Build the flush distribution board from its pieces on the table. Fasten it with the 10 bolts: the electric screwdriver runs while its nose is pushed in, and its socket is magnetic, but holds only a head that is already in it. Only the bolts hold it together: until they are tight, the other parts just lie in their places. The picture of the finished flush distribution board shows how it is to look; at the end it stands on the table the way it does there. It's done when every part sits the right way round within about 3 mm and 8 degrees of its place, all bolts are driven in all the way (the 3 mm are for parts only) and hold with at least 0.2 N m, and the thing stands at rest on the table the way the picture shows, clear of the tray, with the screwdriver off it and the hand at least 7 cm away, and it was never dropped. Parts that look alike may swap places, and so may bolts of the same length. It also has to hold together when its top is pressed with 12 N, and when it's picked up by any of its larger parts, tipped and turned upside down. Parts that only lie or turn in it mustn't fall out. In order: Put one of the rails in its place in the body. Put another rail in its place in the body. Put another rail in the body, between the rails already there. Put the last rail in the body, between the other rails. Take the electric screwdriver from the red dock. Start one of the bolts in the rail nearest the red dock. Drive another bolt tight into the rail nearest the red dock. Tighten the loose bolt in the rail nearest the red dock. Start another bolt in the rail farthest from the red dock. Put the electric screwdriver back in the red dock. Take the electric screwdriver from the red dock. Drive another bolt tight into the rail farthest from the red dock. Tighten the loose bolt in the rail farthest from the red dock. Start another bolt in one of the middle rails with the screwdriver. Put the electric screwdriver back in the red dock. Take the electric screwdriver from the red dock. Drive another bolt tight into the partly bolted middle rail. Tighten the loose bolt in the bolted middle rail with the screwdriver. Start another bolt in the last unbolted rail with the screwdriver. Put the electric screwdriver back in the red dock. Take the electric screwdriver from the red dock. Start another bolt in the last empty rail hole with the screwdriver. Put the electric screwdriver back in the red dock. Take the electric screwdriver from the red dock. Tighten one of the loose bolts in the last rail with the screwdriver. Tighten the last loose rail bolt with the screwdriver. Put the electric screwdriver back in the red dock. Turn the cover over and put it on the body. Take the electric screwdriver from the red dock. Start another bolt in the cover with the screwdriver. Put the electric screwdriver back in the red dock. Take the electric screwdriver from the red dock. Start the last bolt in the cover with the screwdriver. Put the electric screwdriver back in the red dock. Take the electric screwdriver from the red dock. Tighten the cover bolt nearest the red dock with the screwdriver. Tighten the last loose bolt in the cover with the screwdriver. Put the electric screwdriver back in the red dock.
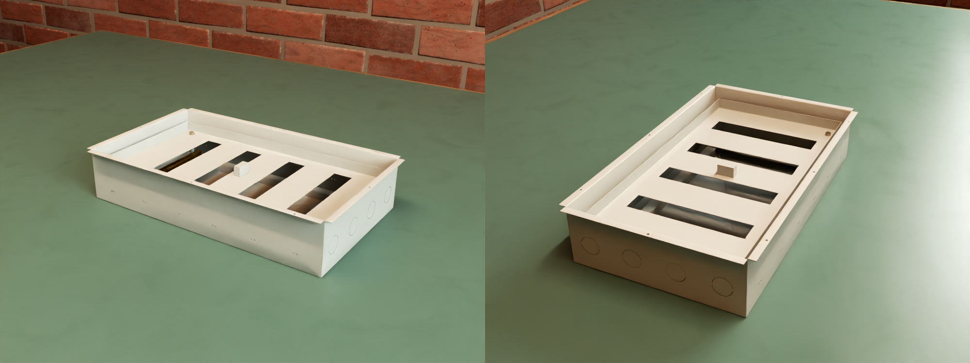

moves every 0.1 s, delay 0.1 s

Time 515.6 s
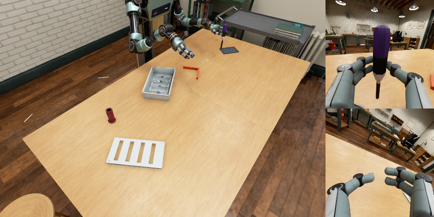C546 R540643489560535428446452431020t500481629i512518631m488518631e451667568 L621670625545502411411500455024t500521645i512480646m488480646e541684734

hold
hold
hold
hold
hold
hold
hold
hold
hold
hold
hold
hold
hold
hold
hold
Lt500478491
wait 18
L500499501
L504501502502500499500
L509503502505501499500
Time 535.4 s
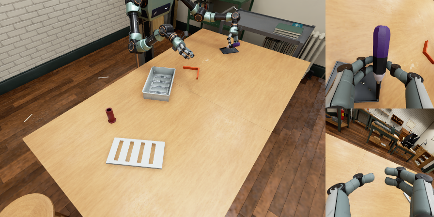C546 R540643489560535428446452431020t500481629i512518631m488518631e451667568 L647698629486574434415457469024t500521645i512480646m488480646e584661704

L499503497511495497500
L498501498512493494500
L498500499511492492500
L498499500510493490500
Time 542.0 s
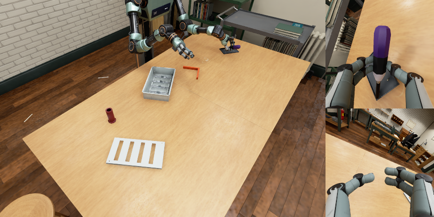C546 R540643489560535428446452431020t500481629i512518631m488518631e451667568 L647701626569570516459557429024t500521645i512480646m488480646e550672671

L500497503492507511500
L501497503492507510500
L501497503491507510500
L501497503491507510500
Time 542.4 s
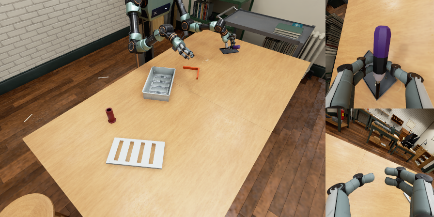C546 R540643489560535428446452431020t500481629i512518631m488518631e451667568 L647701627558581500444540428024t500521645i512480646m488480646e555674677

L501497503492507510500
L501498503492507511500
L501498503491507511500
L501498503491507510500
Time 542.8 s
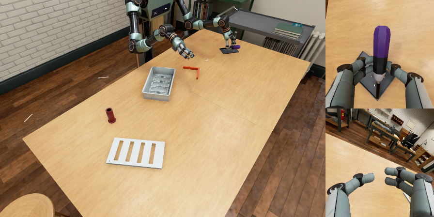C546 R540643489560535428446452431020t500481629i512518631m488518631e451667568 L647701627544588484431521431024t500521645i512480646m488480646e563673684

L500498503492506510500t500477490
L500498503492507510500
L501498503491507510500
L501498503491507511500
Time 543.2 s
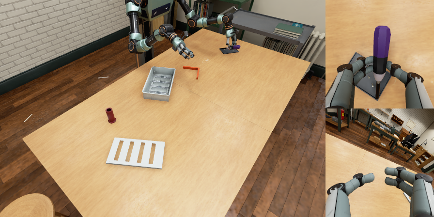C546 R540643489560535428446452431020t500481629i512518631m488518631e451667568 L647701627527591469422502437024t500521645i512480646m488480646e571670691

L501499503492507511500
L501499503492507510500
L501499503491507510500
L501498503491507511500
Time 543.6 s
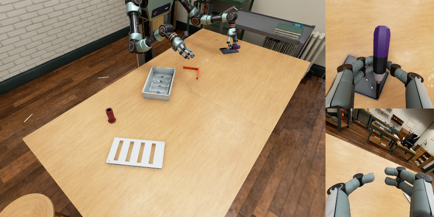C546 R540643489560535428446452431020t500481629i512518631m488518631e451667568 L648701628509589455417481447024t500521645i512480646m488480646e578666696

L501498503492506510500
L501499502493505509500
L500499502494504507500
hold
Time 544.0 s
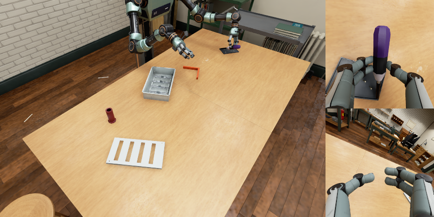C546 R540643489560535428446452431020t500481629i512518631m488518631e451667568 L648701628491583445417463458024t500521645i512480646m488480646e584660698

hold
hold
hold
hold
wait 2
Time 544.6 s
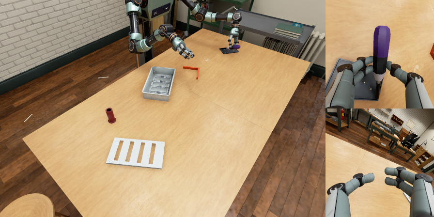C546 R540643489560535428446452431020t500481629i512518631m488518631e451667568 L648701628487581443418459461024t500521645i512480646m488480646e585659698

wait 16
Lm500519492
hold
hold
hold
hold
hold
hold
hold
hold
hold
hold
hold
hold
hold
L499497501500501500500
L500497500
L502496499
L504494497
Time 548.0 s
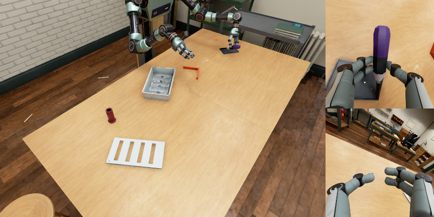C546 R540643489560535428446452431020t500481629i512518631m488518631e451667568 L648701628487581443417459461024t500521645i512480646m488480646e585658698

L507492495499499499500m500519493
L509491493
L510491493499499499500
L508492494
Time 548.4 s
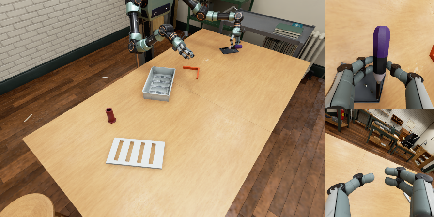C546 R540643489560535428446452431020t500481629i512518631m488518631e451667568 L652699626488581442417459461024t500521645i512480646m488480646e587655695

L504495497
L501496500
hold
L499497501
